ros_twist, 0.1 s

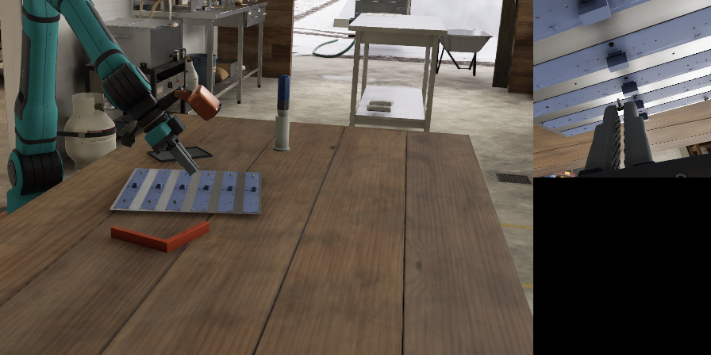R 565 -563 61, 63 -4 -78, 10 99 4, 6. Base. Camera 667 -2103 502, 4 96 -29, 100 -3 3

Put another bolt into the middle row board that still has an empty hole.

twist: {linear: {x: 0.061, y: -0.190, z: -0.009}, angular: {x: -0.10, y: -0.45, z: -0.12}}
gripper: {position: 0.000}
cmd_vel: {linear: {x: 0.000, y: 0.000}, angular: {z: 0.00}}
